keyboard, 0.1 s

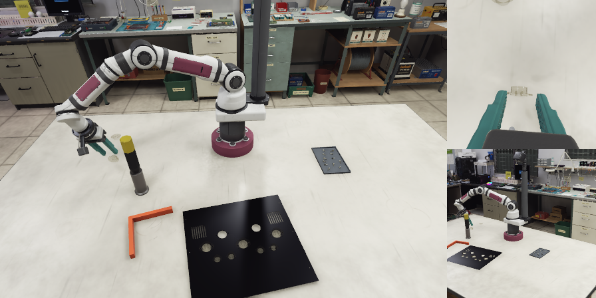R -448 618 785, 10 91 39, 99 -11 0, 36. Camera 675, -2 62 78, 100 3 0

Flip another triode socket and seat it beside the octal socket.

> d1 w6 k7 l2
